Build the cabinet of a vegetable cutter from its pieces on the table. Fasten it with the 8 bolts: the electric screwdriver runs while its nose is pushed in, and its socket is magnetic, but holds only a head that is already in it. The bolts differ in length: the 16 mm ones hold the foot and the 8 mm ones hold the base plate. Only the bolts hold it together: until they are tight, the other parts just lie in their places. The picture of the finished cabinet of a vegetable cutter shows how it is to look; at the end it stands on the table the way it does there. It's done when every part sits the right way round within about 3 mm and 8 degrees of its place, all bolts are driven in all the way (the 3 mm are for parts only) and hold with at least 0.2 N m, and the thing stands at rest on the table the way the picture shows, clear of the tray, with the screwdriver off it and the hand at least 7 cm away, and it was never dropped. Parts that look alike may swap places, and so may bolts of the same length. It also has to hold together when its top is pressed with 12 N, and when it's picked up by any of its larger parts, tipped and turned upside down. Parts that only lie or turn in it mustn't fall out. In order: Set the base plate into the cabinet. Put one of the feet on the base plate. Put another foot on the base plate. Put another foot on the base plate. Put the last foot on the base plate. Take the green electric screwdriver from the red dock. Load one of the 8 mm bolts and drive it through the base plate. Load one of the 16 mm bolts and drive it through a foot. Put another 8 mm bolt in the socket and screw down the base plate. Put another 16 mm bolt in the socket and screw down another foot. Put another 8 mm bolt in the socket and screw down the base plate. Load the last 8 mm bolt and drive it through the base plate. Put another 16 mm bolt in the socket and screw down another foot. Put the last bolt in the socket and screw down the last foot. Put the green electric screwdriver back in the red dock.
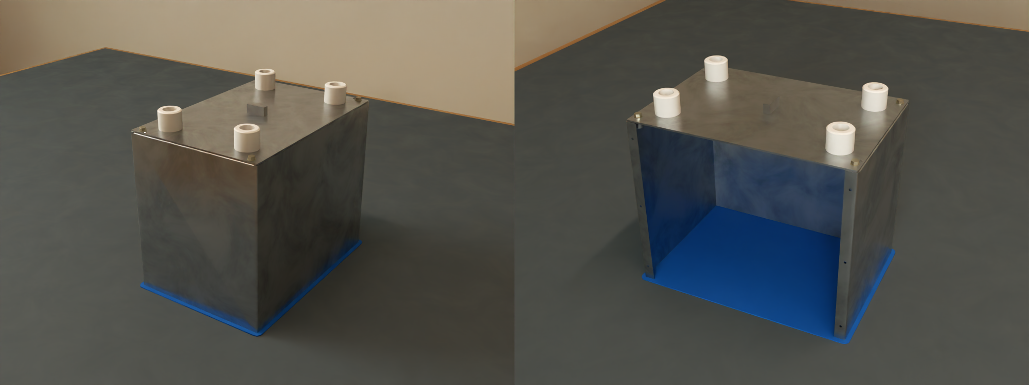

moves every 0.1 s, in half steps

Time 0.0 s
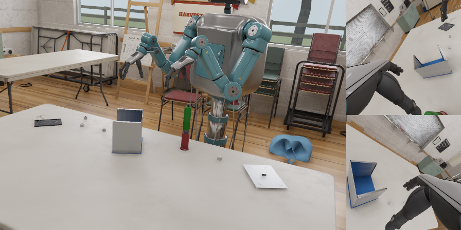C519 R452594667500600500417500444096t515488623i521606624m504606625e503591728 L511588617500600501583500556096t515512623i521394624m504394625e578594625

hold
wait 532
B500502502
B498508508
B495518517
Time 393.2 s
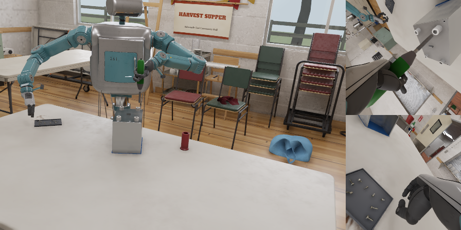C519 R313661665500600500542500409002t517534606i518560608m506543574e297586752 L468586629509516402598479506000t519438617i522433624m505463619e543580719

hold
hold
hold
hold
hold
Lm500503499
Lt503486492
hold
Lm500504497
hold
hold
hold
hold
hold
Lm500503499
hold
hold
Lm500504497
hold
hold
hold
hold
hold
Lm500503499
hold
hold
Lm500504497
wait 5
Lm500503499
hold
hold
Lm500504497
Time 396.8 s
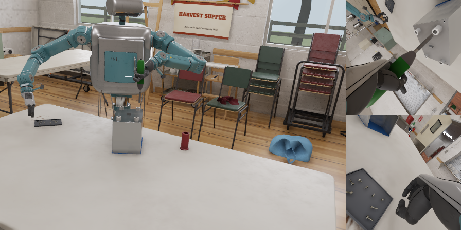C519 R313661665500600500542500409002t517534606i518560608m506543574e297586752 L468586629509516402598479506000t519438617i522433624m505463619e543580719

hold
hold
hold
hold
hold
Lm500503499
hold
hold
Lm500504497
hold
hold
hold
hold
hold
Lm500503499
hold
hold
Lm500504497
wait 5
Lm500503499
hold
hold
Lm500504497
hold
hold
hold
hold
Lm500503499
hold
hold
Lm500504497
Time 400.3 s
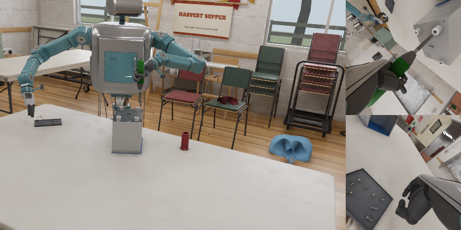C519 R313661665500600500542500409002t517534606i518560608m506543574e297586752 L468586629509516402598479506000t519438617i522433624m505463619e543580719

hold
hold
hold
hold
hold
Lm500503499
hold
hold
Lm500504497
hold
hold
hold
hold
hold
Lm500503499
hold
hold
Lm500504497
hold
hold
hold
hold
hold
Lm500503499
hold
hold
Lm500504497
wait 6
Lm500503499
hold
hold
Lm500504497
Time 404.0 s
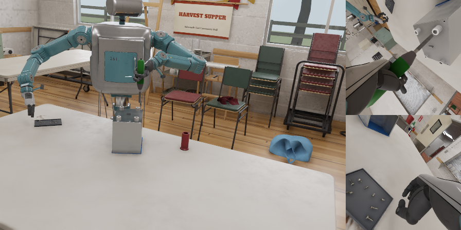C519 R313661665500600500542500409002t517534606i518560608m506543574e297586752 L468586629509516402598479506000t519438617i522433624m505463619e543580719

hold
hold
hold
hold
hold
Lm500503499
hold
hold
Lm500504497
hold
hold
hold
hold
hold
Lm500503499
hold
hold
Lm500504497
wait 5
Lm500503499
hold
Li498518493
Lm500504497
hold
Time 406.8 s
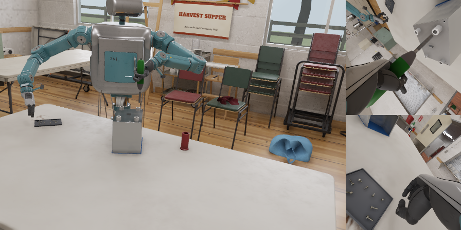C519 R313661665500600500542500409002t517534606i518560608m506543574e297586752 L468586629509516402598479506000t518438617i521433624m505462620e543580719

Li499517494
hold
Lm500503499
hold
hold
Lm500504497
hold
hold
hold
hold
hold
Lm500503499
hold
hold
Lm500504497
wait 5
Lm500503499
hold
hold
Lm500504497
hold
hold
hold
hold
Lm500503499
hold
hold
Lm500504497
hold
hold
hold
hold
Lt503486492
Lm500503499
hold
hold
Lm500504497
hold
hold
hold
hold
Lm500503499
hold
hold
Lm500504497
hold
hold
hold
hold
Lm500503499
hold
hold
Lm500504497
hold
hold
hold
hold
Lm500503499
hold
hold
Lm500504497
hold
hold
hold
hold
Lm500503499
hold
hold
Lm500504497
hold
hold
hold
Lm500503499
hold
hold
Lm500504497
hold
hold
hold
hold
Lm500503499
hold
hold
Lm500504497
hold
hold
hold
hold
Lm500503499
hold
hold
Lm500504497
hold
hold
hold
hold
Lm500503499
hold
hold
Lm500504497
hold
hold
hold
Lm500503499
hold
hold
Lm500504497
hold
hold
hold
hold
Lm500503499
hold
hold
Lm500504497
hold
hold
hold
hold
Lm500503499
hold
hold
Lm500504497
hold
hold
hold
Lm500503499
hold
hold
Lm500504497
hold
hold
hold
hold
Lm500503499
hold
hold
R502500502500496500500 Lm500504497
R508502503500484498500
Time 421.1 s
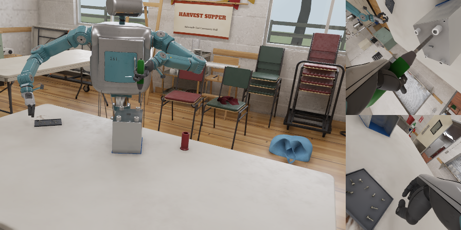C519 R313661665500600500544500410002t517534606i518560608m506543574e297586752 L468586629509516402598479506000t518438617i521433624m505463620e543580719

R515504506500474498500
R517508508500470498500
R519508510498466498500
R519508510498466498500
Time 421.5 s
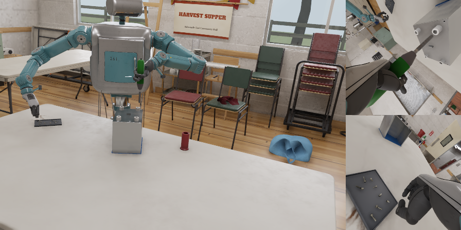C519 R317662667502600499564498423002t517534606i518560608m506543574e298588751 L468586629509516402598479506000t518438617i521433624m505463619e543580719

R521508508500466498500
R521508508500464498500
R521506508500464498500 Lm500503499
R521506510500466498500
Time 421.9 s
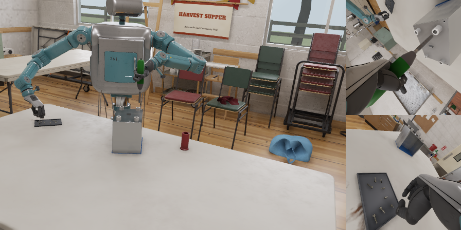C519 R322664669503600499581497442002t517534606i518560608m506543574e300591747 L468586629509516402597479506000t518438617i521433624m505462620e543580719

R521508510500466498500
R519508510498466498500 Lm500504497
R519506508498466498500
R521506508500466498500
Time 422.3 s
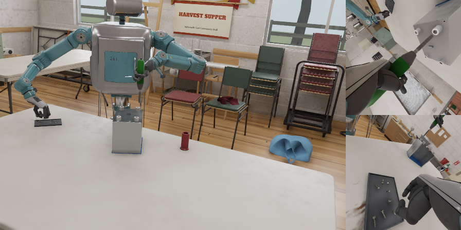C519 R326666670505600499593495465002t517534606i518560608m506543574e302594743 L468586629509516402598479506000t518438617i521433624m505463619e543580719

R521508508500466498500 Lm500503498
R519508508500466498500 Li500517494
R519508508500466498500
R519508508500466498500
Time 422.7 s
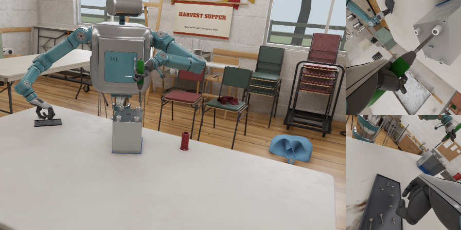C519 R331667672507600500599493489002t517534606i518560608m506543574e304597738 L468586629509516402597479506000t518438617i522433624m505463619e543580719

R519506508500466498500 Li498516494
R519504508500470500500
R515504506500476500500
hold
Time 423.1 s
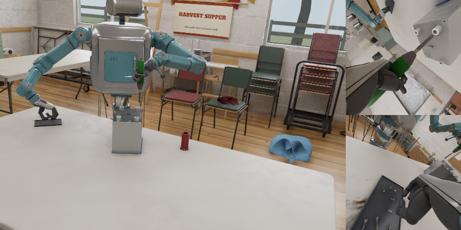C519 R334668674507600501599493510002t517534606i518560608m506543574e307598734 L468586629509516402598479506000t518438617i521433624m505463619e543580719

Lt503485491m500503499
R500500500
hold
Lm500504497
hold
hold
Lm500503498
Lm500503499
hold
hold
hold
Lt504486492m500504497
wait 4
Lm500503499
R498504504
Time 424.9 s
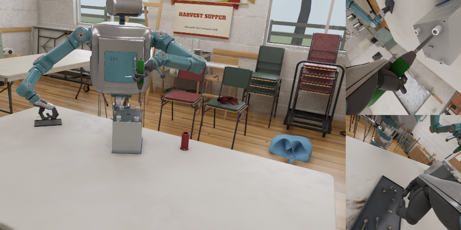C519 R334668674507600501599493509002t517534606i518560608m506543574e307599733 L468586629509516402598479506000t518438617i521433624m505462620e543580719

R496514517
R494522523500498500500 Lm500504497
R496524519
R497520512
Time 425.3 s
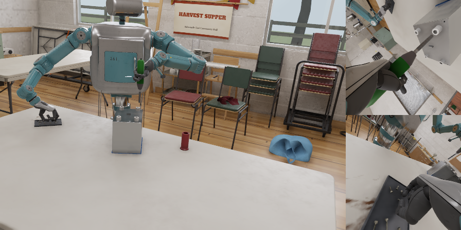C519 R333673677507600501599493510002t517534606i518560608m506543574e307599735 L468586629509516402598479506000t518438617i521433624m505463619e543580719

Lm500503498
Lm500503499
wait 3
Lm500504497
hold
hold
R500502500
R500504500
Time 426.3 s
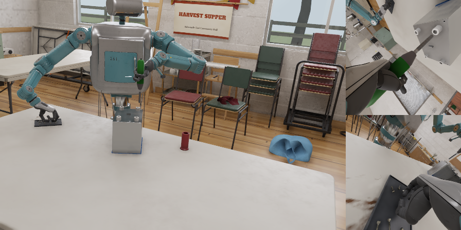C519 R333674678507600501599493510002t517534606i518560608m506543574e307600736 L468586629509516402598479506000t518438617i521433624m505463619e543580719

R500508500
R500508500 Lm500503499
R500508500
R500508500
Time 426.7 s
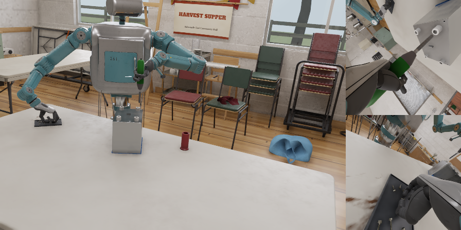C519 R333675678507600501599493510002t517534606i518560608m506543574e308601735 L468586629509516402598479506000t518438617i521433624m505462620e543580719

R500500500t500499501 Lm500504497
hold
hold
Lm500503498
Lt503485491m500503499
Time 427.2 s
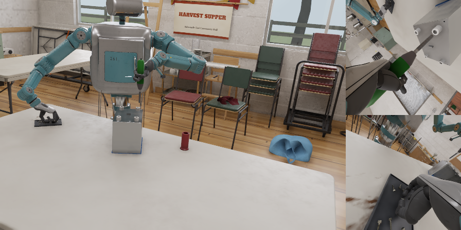C519 R333675678507600501599493510003t517534606i518560608m506543574e308601735 L468586629509516402598479506000t518438617i521433624m505462620e543580719

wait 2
Rt500499501 Lm500504497
Rt500502501i500497500
Rt500504500i500495500
Lm500503498
R500500502i501495500
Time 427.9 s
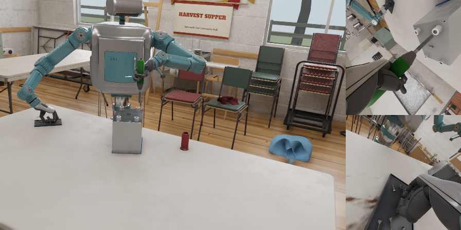C519 R333675678507600501599493510000t517537606i518557608m506543574e308601735 L468586629509516402598479506000t518438617i521433624m505463619e543580719

Ri501495500
R498502500t500501500 Li500517494
Rt500503500
R500504500t500503500 Lm500503499
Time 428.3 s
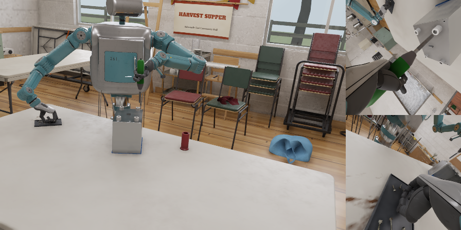C519 R333675678507600501599493510000t518539606i519552608m506543574e308601735 L468586629509516402598479506000t518438617i522433624m505463619e543580719

Rt500499500 Li498516495
Rt500500499i500498499m500500498
R500502500m500500497
Rt500502499i500498499m500500497 Li499516494m500504497
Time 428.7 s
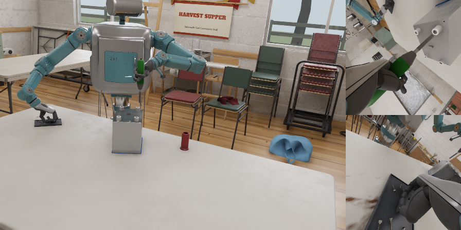C519 R333675678507600501599493510000t518539606i519552608m506543573e308601735 L468586629509516402598479506000t518438617i522433624m505462620e543580719

Rm500500497
R500502500m500500497
hold
Lm500503499
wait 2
Lm500504497
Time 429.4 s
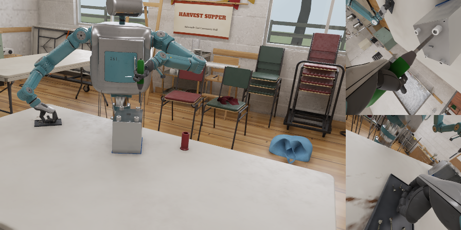C519 R333675678507600501599493510000t517539606i519552608m506543569e308601735 L468586629509516402598479506000t518438617i522433624m505462620e543580719

Rm500501499
Lt504486492
Lm500503498
Lm500503499
Lt503485491
hold
hold
Lm500504497
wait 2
Re521526510
hold
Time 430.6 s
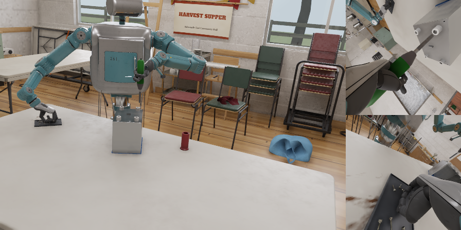C519 R333675677507600501599493510000t517539606i519552608m506544568e310603736 L468586629509516402598479506000t519438617i522433624m505463619e543580719

hold
R500502502500500500500
Lm500503499
hold
hold
Lm500504497
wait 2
Lm500503498
Lm500503499
hold
Lt504485491
hold
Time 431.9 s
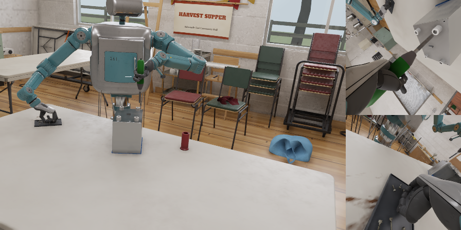C519 R333675678507600501599493510000t517539606i519552608m506544568e311604736 L468586629509516402598479506000t519438617i522433624m505463619e543580719

Lm500504497
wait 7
Lm500503499
hold
hold
Lm500504497
hold
hold
Lm500503498
Lm500503499
hold
hold
hold
Lm500504497
hold
hold
hold
hold
hold
Lm500503499
hold
hold
Lm500504497
hold
hold
Lm500503498
hold
Lm500503499
hold
hold
Lm500504497
hold
hold
Li498517494m500503498
Lm500503499
hold
hold
hold
hold
Lm500504497
hold
hold
hold
Lm500503499
hold
hold
Lm500504497
hold
hold
Lm500503498
hold
Lm500503499
hold
hold
Lm500504497
hold
hold
Lm500503498
Lm500503499
hold
hold
hold
hold
Lm500504497
hold
hold
hold
Lm500503499
hold
hold
Lm500504497
hold
hold
Lm500503498
hold
hold
Lm500503499
hold
hold
hold
Lm500504497
hold
hold
hold
Lm500503499
hold
hold
Lm500504497
hold
hold
Lm500503498
Lm500503499
hold
hold
hold
Lm500504497
hold
hold
hold
Lm500503499
hold
hold
Lm500504497
hold
Lt503485491
Lm500503498
hold
hold
Lt504485491
Lm500503499
hold
hold
hold
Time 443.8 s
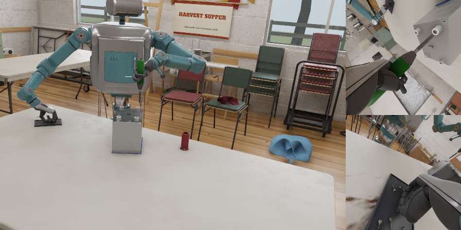C519 R333675678507600501599493510000t517539606i519552608m506544568e311604736 L468586629509516402598479506000t518438617i522433624m505463619e543580719

Lm500504497
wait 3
Lm500503499
hold
hold
Lm500504497
hold
hold
Lm500503499
hold
hold
Lm500504497
hold
hold
Lm500503498
Lm500503499
hold
hold
Lm500504497
hold
hold
Lm500503499
hold
hold
Lm500504497
hold
hold
Lm500503498
hold
hold
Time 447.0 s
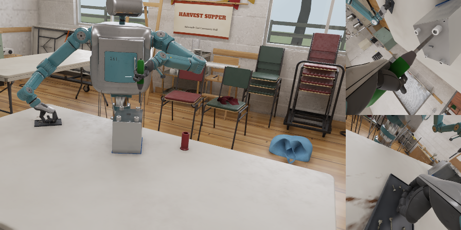C519 R333675678507600501599493510000t517539606i519552608m506544568e311604736 L468586629509516402598479506000t518438617i522433624m505463619e543580719

R500500502 L498500500504500502500m500503499
R500486500 L486504500515500504500
R504468500 L472506499525498507500
R520454498500498500500 L462504500531498511500
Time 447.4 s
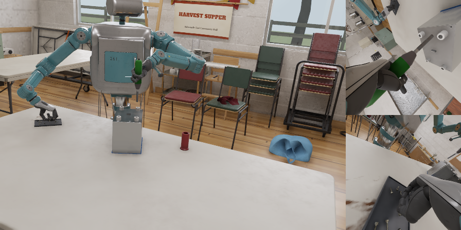C519 R333672678507600501599493510000t517539606i519552608m506544568e309603737 L465588628509525404598481504000t518438617i522433624m505462620e541579716

R540450500500496500500 L460502500536498512500m500504497
R554448500500494500500 L460496500538500514500
R563450501500494500500 L460490500538500514500
R565452503500494500500 L460486498538498512500
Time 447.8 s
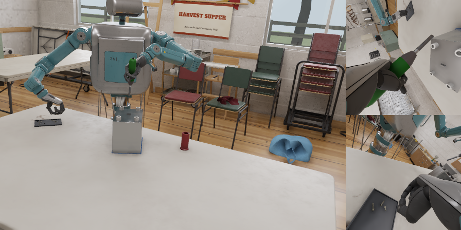C519 R346660678506600501599494514000t517539606i519552608m506544568e308601738 L455588629506552415599490501000t518438617i522433624m505463619e535575707

R566452501500494500500 L460484498538498512500m500503499
R566452499500494500500 L460484498538500512500
R566452499500494500500 L462488498538500512500
R566454501500492498500 L462494498536498512500
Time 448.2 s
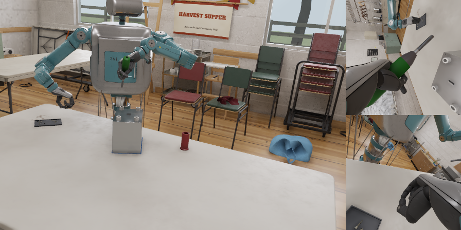C519 R358651677505600501598495518000t517539606i519552608m506544568e309601735 L448587629502571430600497500000t518438617i522433624m505462620e527571699

R566454501500492498500 L462500498536498514500m500504497
R566452501500494500500i501497499 L462510498536498514500
R566452501500494500500 L461524496536498512500
R566454501500494500500 L461540496538498512500
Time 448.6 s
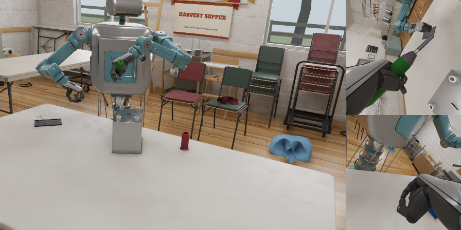C519 R372641678505600501597495523000t517539606i520551608m506544568e313603728 L439590629496587450600506501000t518438617i522433624m505463619e518570693

R566454499500494500500 L461552496536500512500m500503499
R564452499500494500500t500502499 L462566498536500512500
R566452501500494500500 L464576498536498512500
R566452501500494500500 L466586498532498513500m500504497
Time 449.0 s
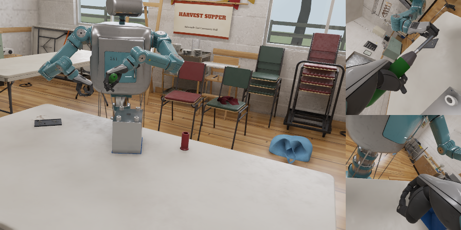C519 R388629678504600501596496528000t517538606i520551608m506544568e320605719 L429607630487597478599514505000t518438617i522433624m505462620e507576691

R566452499500492500500 L468584502527498511500
R564454499500492500500 L472566517521498506500
R563456501500494500500 L475542533512500503500m500503498
R553462502500496500500 L481524542504500502500e513518513
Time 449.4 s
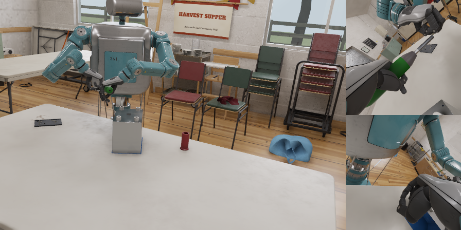C519 R402620677503600501594497533000t517538606i520551608m506544568e330605707 L423620635483598491598518508000t518438617i522433624m505463619e500583692

R538470502500496498500 L484512540m500503499
R520484502 L493502525
hold
R500500500
Lm500504497
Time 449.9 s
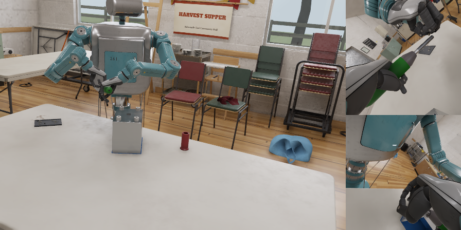C519 R405617677504600501594496534000t517538606i520551608m506544568e334604704 L422621639483598490598518508000t518438617i522433624m505462620e503585693

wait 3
Lm500503499
R500500500500500502500
hold
Lm500504497
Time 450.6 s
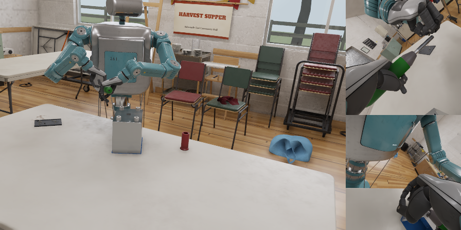C519 R405617677503600501594496534000t517538606i520551608m506544568e335604703 L422621639483598490598518508000t518438617i522433624m505462620e503585693

hold
hold
Lm500503498
Lm500503499
hold
hold
Lm500504497
hold
hold
Lm500503498
Lm500503499
hold
hold
hold
Lm500504497
hold
hold
Lm500503498
hold
hold
hold
Lm500503499
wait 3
Lm500504497
Rt501502499
hold
Lt505484490
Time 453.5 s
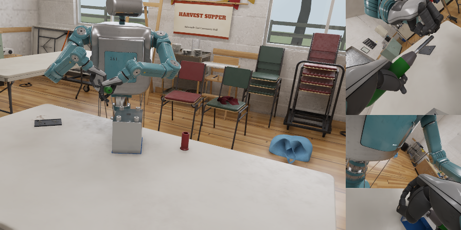C519 R405617677503600501594497534000t518538606i520551608m506544568e335604703 L422621639483598490598518508000t518438617i522433624m505463619e503585693

hold
Lm500503499
hold
hold
hold
Lm500504497
Lt504485491
hold
hold
hold
hold
Lm500503499
hold
hold
hold
Lm500504497
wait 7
R500500500500502502500 L498496500m500503499
R502500500499506506500 L492496497
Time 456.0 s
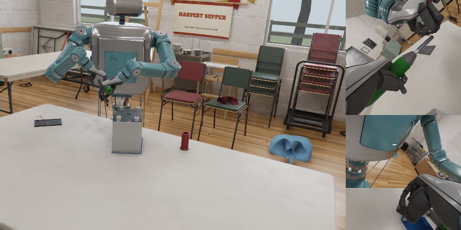C519 R405617677502600501594498533000t518538606i520551608m506544568e335604703 L422621639483598490598518508000t518438617i522433624m505462620e503585693

R502500502497508510500 L487494493
R502500502498510514500e498486484 L485492494
R502498500498510516500e494478481 L487492495m500504497
R500498500498510514500 L490494497
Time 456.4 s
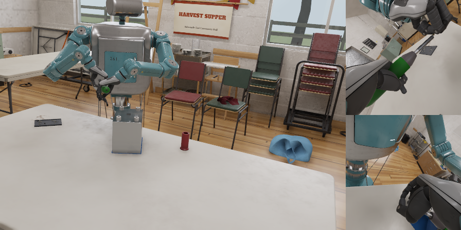C519 R405617677492600499596508527000t518538606i520551608m506544568e335601700 L419620637483598491598518508000t518438617i522433624m505463620e500584692

R500498500497508512500 L490494499
R502498500
R502498500
Li498517494
L500498502
